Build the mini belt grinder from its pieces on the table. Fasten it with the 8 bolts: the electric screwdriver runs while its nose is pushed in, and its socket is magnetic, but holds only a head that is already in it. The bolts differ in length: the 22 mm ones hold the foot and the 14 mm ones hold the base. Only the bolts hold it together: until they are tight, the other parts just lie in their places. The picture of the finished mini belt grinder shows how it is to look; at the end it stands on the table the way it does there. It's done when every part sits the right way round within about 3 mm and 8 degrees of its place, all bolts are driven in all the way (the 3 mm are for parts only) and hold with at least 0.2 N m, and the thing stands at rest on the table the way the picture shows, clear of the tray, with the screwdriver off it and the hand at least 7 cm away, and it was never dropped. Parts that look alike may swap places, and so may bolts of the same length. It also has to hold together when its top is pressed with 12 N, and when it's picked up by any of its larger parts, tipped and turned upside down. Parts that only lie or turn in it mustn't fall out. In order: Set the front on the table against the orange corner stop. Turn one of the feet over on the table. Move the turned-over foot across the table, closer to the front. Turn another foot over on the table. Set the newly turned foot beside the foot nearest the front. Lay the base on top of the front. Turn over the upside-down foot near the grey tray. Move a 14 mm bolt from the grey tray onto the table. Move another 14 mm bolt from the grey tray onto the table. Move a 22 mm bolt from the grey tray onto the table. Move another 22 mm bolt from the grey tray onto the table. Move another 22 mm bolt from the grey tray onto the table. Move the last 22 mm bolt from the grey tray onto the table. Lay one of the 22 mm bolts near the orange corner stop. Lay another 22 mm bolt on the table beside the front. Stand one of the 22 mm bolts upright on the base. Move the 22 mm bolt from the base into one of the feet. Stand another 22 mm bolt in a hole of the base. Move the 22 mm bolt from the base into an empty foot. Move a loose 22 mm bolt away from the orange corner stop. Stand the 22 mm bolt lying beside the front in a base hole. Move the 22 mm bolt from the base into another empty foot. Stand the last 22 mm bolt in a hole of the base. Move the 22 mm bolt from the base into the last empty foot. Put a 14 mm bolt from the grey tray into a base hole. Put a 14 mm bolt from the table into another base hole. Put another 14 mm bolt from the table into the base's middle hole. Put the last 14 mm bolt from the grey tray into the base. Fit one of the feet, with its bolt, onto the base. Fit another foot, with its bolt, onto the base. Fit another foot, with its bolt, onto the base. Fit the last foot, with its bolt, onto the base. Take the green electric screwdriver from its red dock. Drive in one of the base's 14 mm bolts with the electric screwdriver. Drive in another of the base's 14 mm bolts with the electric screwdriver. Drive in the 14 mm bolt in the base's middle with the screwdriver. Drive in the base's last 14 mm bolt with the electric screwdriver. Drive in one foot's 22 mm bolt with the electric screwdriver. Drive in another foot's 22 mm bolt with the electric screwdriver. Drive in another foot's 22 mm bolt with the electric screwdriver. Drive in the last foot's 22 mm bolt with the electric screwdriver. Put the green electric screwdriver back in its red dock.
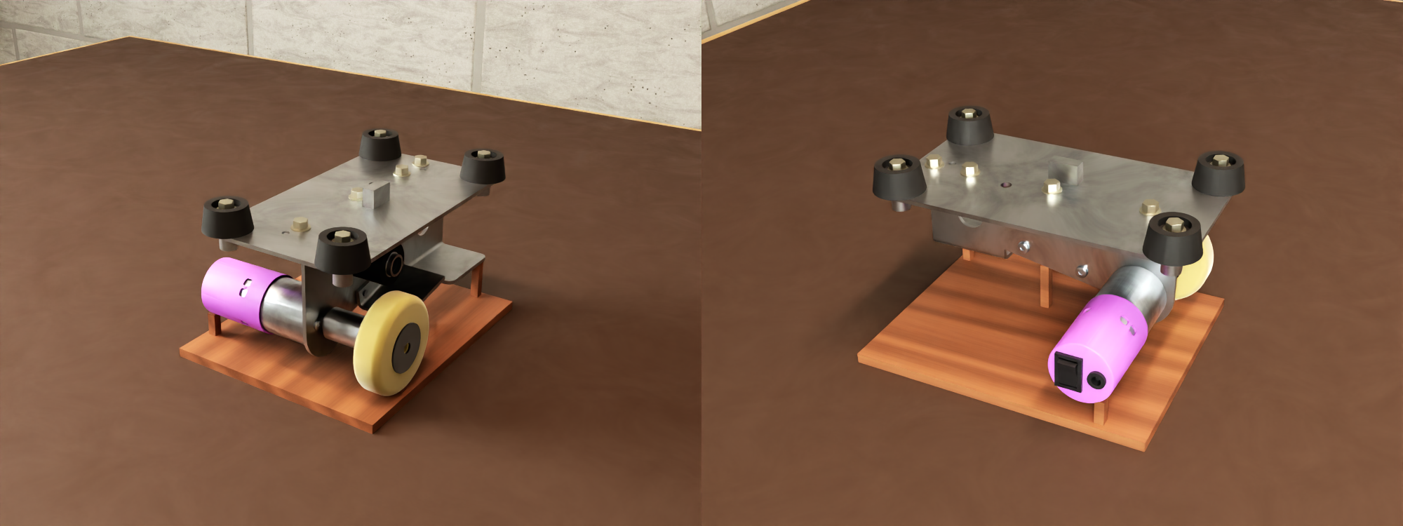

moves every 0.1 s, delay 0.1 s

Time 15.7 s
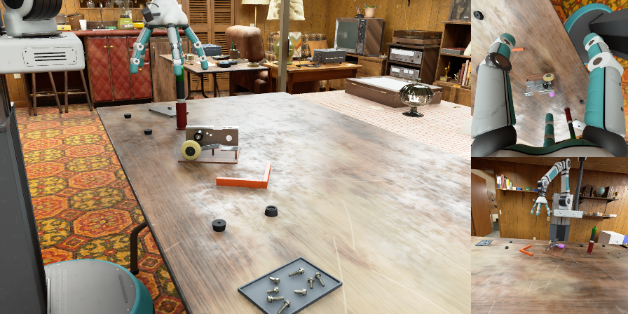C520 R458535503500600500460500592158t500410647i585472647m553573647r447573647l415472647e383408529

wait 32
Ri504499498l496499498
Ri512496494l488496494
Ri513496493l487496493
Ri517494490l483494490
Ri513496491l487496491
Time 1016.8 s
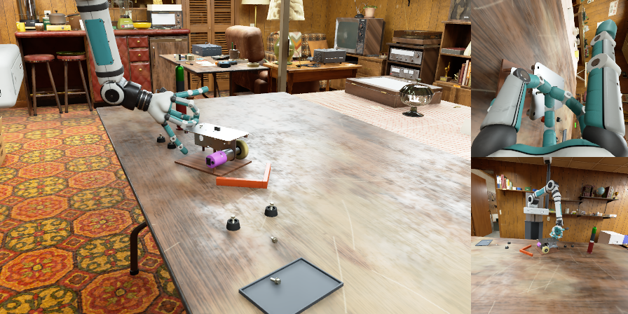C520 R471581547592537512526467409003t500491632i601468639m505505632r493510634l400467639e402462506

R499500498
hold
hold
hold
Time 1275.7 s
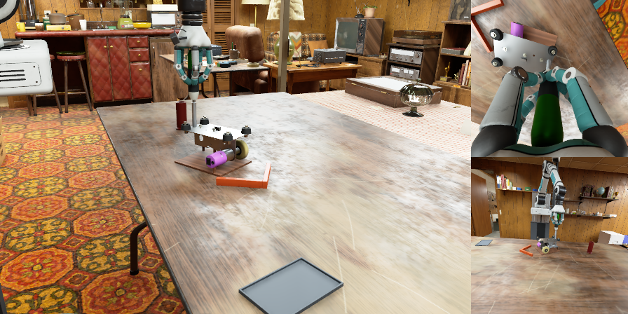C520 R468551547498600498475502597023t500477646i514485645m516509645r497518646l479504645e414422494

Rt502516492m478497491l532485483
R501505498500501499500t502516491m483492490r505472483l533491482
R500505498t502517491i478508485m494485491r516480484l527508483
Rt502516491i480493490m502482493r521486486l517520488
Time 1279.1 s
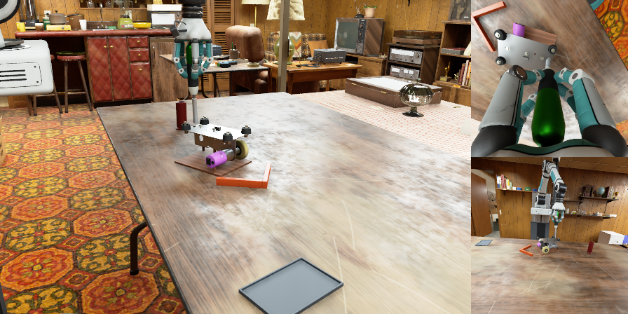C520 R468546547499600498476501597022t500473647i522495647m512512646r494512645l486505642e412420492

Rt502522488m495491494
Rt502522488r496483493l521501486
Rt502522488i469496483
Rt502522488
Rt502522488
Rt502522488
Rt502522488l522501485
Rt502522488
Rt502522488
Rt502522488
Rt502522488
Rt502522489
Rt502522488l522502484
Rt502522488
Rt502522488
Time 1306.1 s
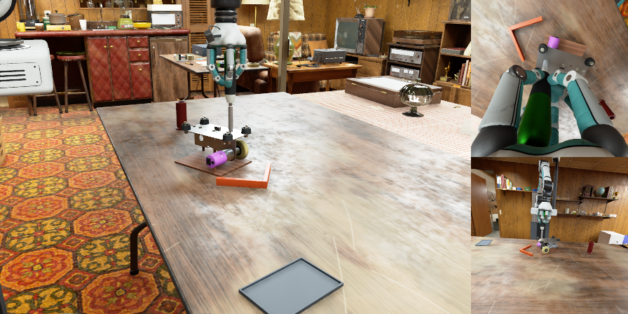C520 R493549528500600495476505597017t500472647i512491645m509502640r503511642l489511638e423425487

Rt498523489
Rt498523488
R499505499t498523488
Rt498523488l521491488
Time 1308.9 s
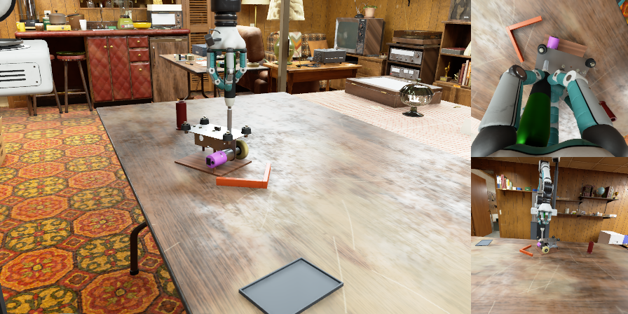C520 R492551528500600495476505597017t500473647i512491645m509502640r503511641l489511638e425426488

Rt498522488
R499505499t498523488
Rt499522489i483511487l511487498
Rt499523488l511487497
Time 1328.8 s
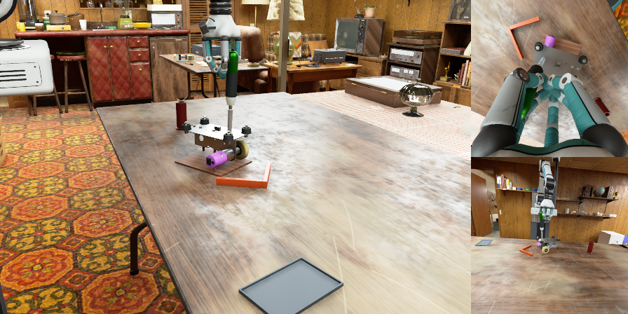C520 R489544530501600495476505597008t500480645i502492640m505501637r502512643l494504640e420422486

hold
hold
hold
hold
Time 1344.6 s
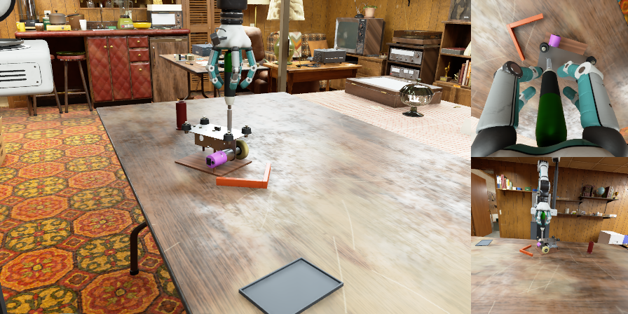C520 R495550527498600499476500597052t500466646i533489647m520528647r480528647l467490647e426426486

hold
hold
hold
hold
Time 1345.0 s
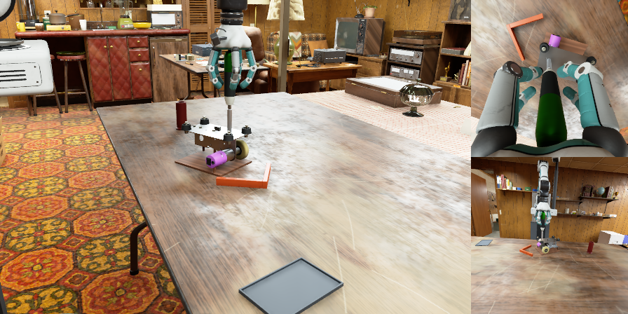C520 R495550527498600499476500597052t500466646i533489647m520528647r480527647l468489647e426426486

Rt500501500i498501500m499499500r501498500l502501500
Rt500505500i495502500m497496500r503495500l505502500
Ri495502500r503495500l505502500
Rt500505500i495502500m497495500r504495500l505502500
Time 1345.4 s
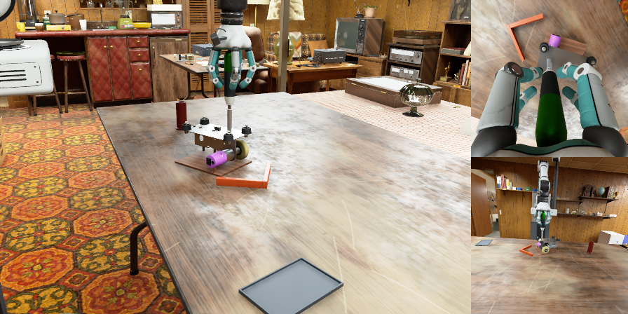C520 R495550527498600499476500597047t500469647i530490647m519526647r482525647l470490647e426426486

Rt500505500i495502500m497495500r504495500l505502500
Rt500505500i495502500m497495500r504495500l505502500
Rt500505500i495502500m497495500r504495500l506502500
Rt500505501i494502500m496495500r504495500l506502500
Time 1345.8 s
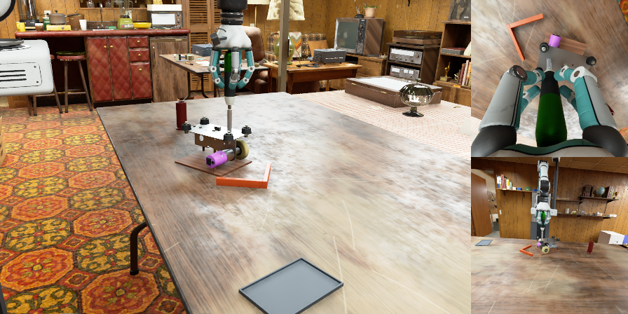C520 R495550527498600499476500597034t500475646i524492647m515521647r486519647l476492647e426426486

Rt500505500i494502499m496495499r504495499l506502499
Rt500500499i499500499m496495499r501499499l506502499
Rt500504498i494502497m497496498r504495497l505501498
Rt500511494i485505492m491488492r510487491l514504492
Rt500517492i477507487m487482487r514481487l521507487
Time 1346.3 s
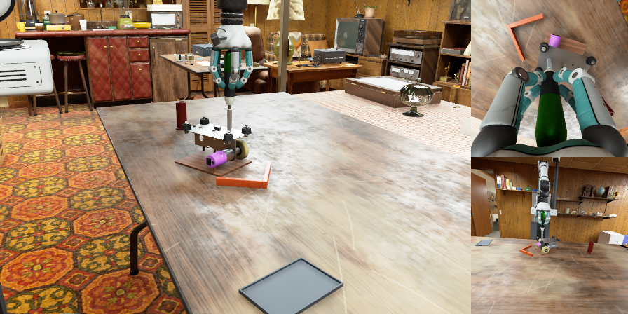C520 R495550527498600499476500597027t500477647i522493647m513517647r488516647l480494647e426426486

Rt500518491i475508485m485480485r515479485l523508485
Rt500518491i475507485
Rr515480485
hold
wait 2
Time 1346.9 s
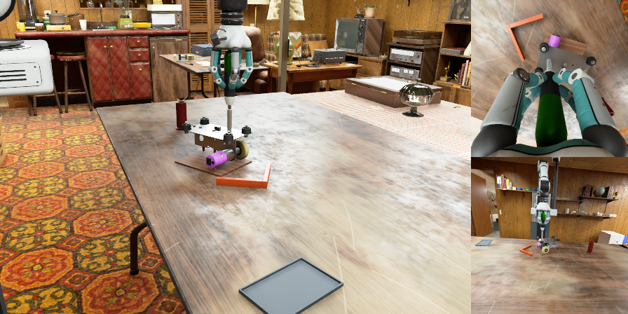C520 R495550526498600499476500597025t500479646i521494647m512517647r489515647l481494646e426426486

Rm486480485
R499500499
R499502499
R499505499m487480485
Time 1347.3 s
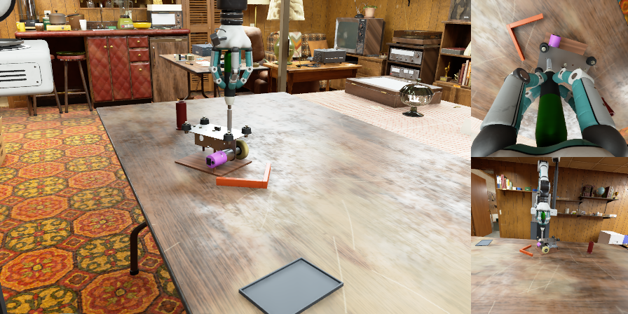C520 R495550527498600499476500597025t500479646i521494647m512517646r489515647l481494646e426426486

R500506499
R500505498
R499505498m483482485r512478485l522504486
R498505499i479516486m477487486r505475486l523496488
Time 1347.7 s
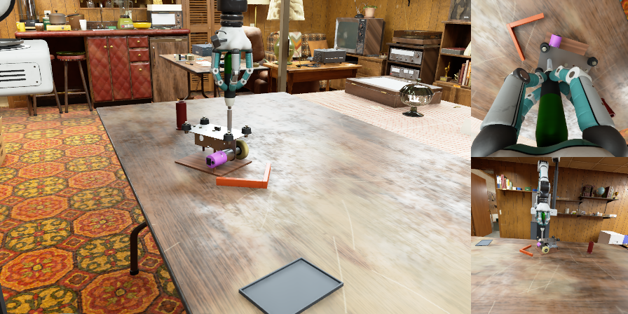C520 R496551526498600499475500597026t500479646i517485646m519510645r497519646l481503645e427427486

R498505499501501501500i483523487m473491487r499473487l523487489
R499506499i483524487m474491487r500473487l524487488
Rt500518490r503473485l526490486
R500507499i482520486r507474485l528493485
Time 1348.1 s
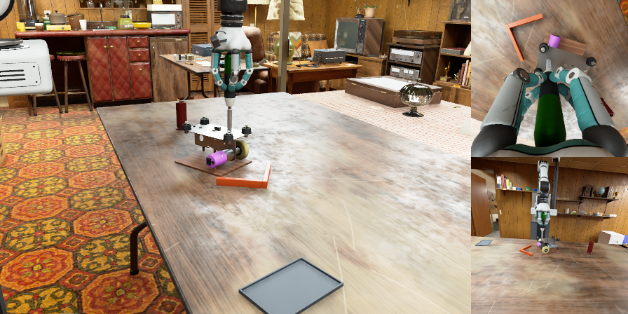C520 R495551527497600500476500597025t500478647i518489646m515513646r491517647l479497646e427427486

Ri481513487m486484487r513478485l526501485
Ri477501486m493478487r521484485l522514486
hold
Rm492479487r520483485
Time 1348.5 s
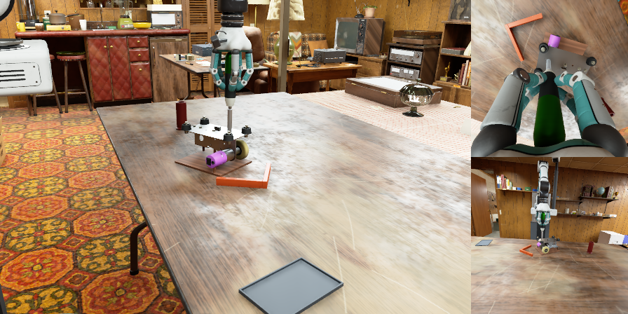C520 R495551527497600500476500597024t500479647i520499646m507518646r484512646l482490646e427427486

Ri477504486m488481486r517481485l523509486
Ri477506486r515480485l523507486
Rm486481486
Ri476507485r515480485l523506486
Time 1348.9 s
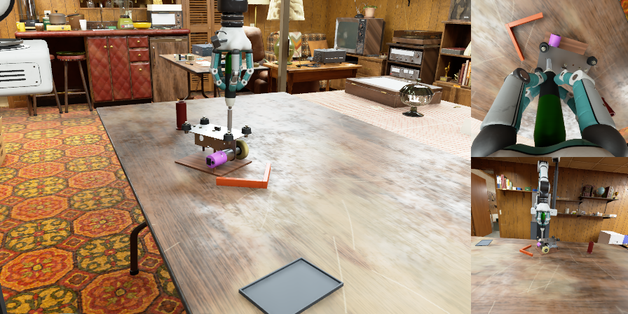C520 R496551527497600500476499597024t500478647i521498646m508517646r486513646l482491646e427427486

Rm486481486
Rr515480485
Ri477507486m486481486l523506486
hold
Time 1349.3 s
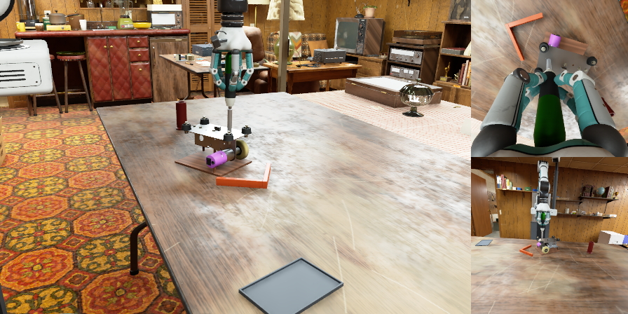C520 R496551527497600500476499597024t500479647i520499646m507518646r485512646l482490646e427427486

R499507498l524506486
Rm487481486
Rr515481485l524506486
Ri478507486
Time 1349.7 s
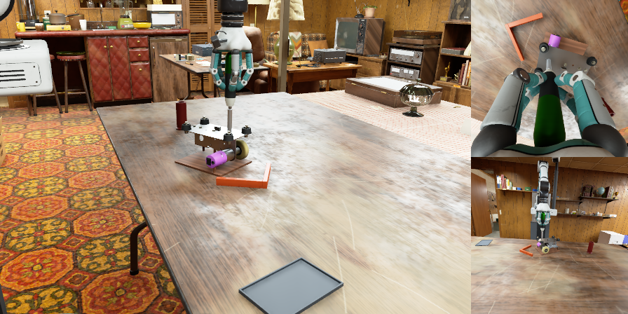C520 R495551527497600500476499597025t500479647i520500646m506518645r484512646l482489646e427427486

Rm487482486l524505486
Rr515481485
hold
hold
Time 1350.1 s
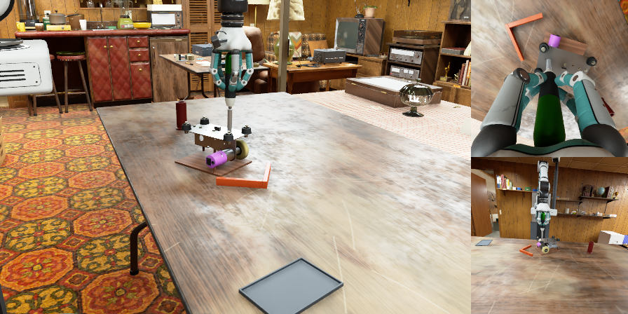C520 R495551527497600500476499597025t500479647i520501645m506519645r483511646l482488646e427427486

hold
hold
hold
Ri479506487
Rl524505486
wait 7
Rr515481486
Rt501518490r515481485
Rt501518490l524504486
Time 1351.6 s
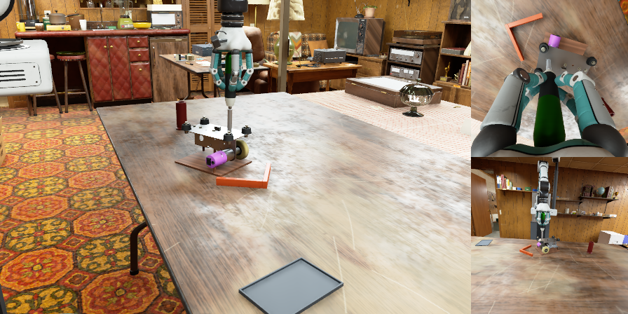C520 R495551527497600500476499597025t500479647i520501645m505519645r483511646l482488646e427427486

Rt501518490
Rt501518490
Rt501518490
Rt501518490
Rt501518490
Rt501518490
Rt501518490
Rt501518490
Rt501518490
Rt501518490
Rt501518490
Rt501518490
Rt501518490
Rt501518490
R499506498t501518490
R499502498t501518490
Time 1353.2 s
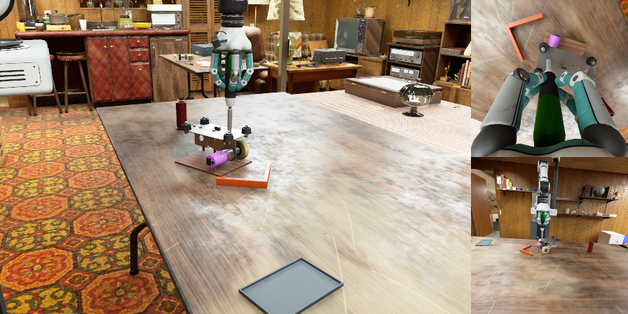C520 R495551527497600500476499597025t500479647i520501645m505519645r483511646l482488646e427427486

R499498498t501518490
R500494498t501518490
R500491498t501518490
R500489498t501518490l525505485
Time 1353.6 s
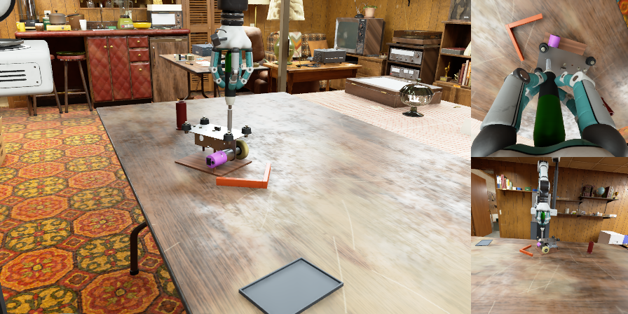C520 R495550526497600500476499597025t500479647i520501645m505519645r483511646l482488646e426426486

R499487498t501518490i480505488
R499491498t501518490i480504488r517482485
Rt501518490m490481487l524506485
Rt501518490
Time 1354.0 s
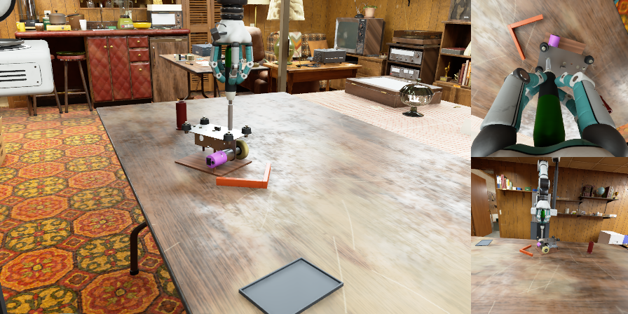C520 R495546526497600500476499597025t500479647i519502645m504519645r482510646l482487646e425425485

Rt501518490l524507485
Rt501518490i480503488r518482485
Rt501518490
Rt501518490
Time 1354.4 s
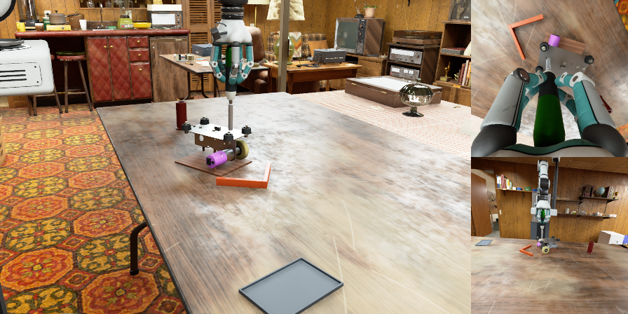C520 R496546526497600500476499597025t500479647i519502645m504519645r482510646l482487646e425425485

R499496496t501518490
R498494492t501518490m490481487
R499491487t501518490
R501489482500500499500t501518490m491481487
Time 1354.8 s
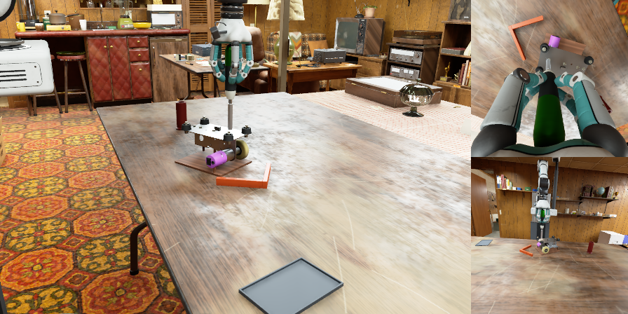C520 R495546525497600500476499597025t500478647i519501645m504519645r482510646l482487646e424424484

R501490482t501518490i480503488l525507485
R499492486t501518490
R498494492t501518490r518482485l525508485
hold
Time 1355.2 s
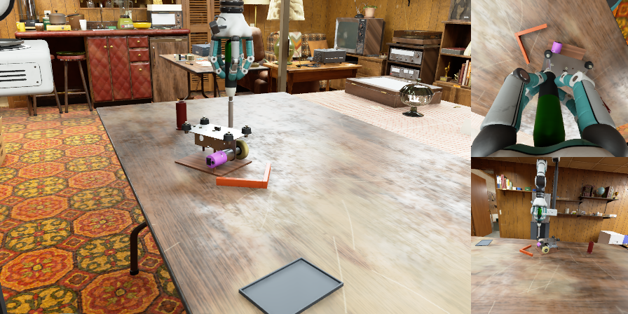C520 R496542519498600500476499597025t500478647i519501645m504519645r482510646l482487646e422421481

R499498498i480502488
hold
hold
hold
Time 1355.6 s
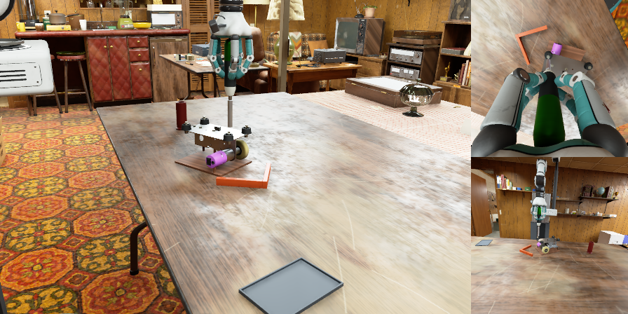C520 R495542518498600500476500597025t500478647i519501645m504519645r482511646l482488646e421421480

hold
Rr518482485
hold
Rl525508484
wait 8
Rm491481488
hold
hold
Rm490481487
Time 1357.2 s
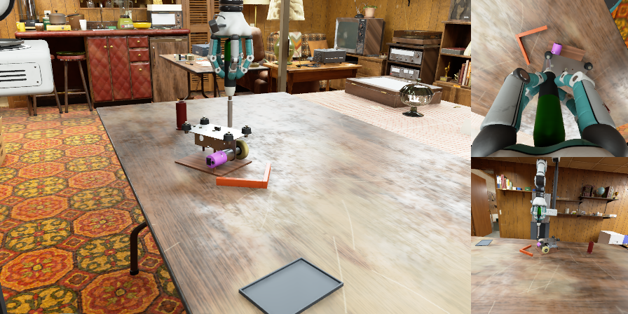C520 R495542518498600500476500597025t500478647i520501645m505519645r483511646l482488646e421421480

Rl525507484
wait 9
Ri480502489
Rl526507484
hold
hold
hold
hold
hold
hold
R499499499501500500500
hold
hold
hold
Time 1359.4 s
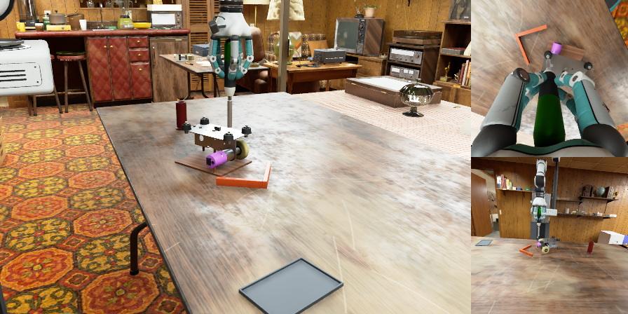C520 R495542518498600501476499597025t500478647i520501646m505519645r483511646l482488646e421421480

hold
hold
hold
hold
Rl526507483
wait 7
Ri480503488
hold
hold
R499498498
R498500495
R497502492500500499500
R498503493
R499503496
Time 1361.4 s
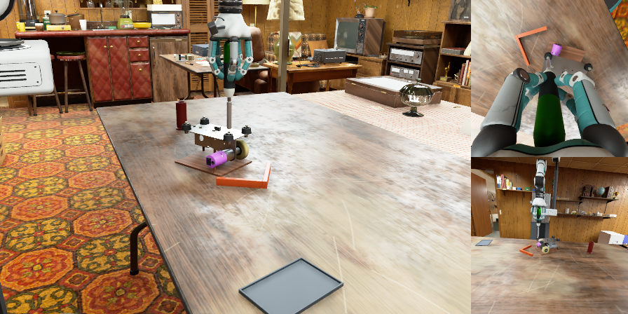C520 R495543517498600500476499597025t500478647i520501646m505519645r483511646l482488646e421421480

R499504498
R499502499
R498502499
R498503499
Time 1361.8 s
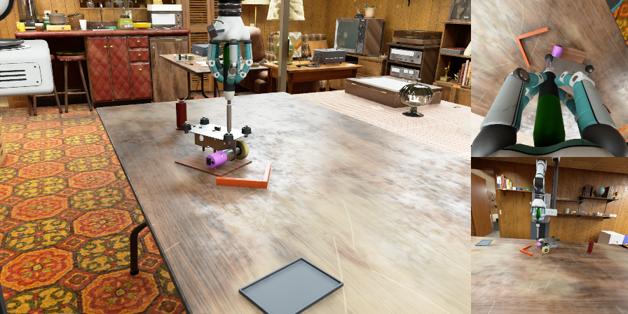C520 R495544516499600501476499597025t500478647i520501646m505519645r483511646l482488646e422421480

hold
hold
Rl526506483
hold
